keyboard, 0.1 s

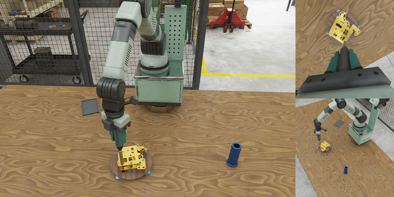R -129 605 611, 0 100 0, 81 0 -58, 30. Camera 806, -2 57 82, 100 3 0

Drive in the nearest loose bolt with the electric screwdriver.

> f1 x30
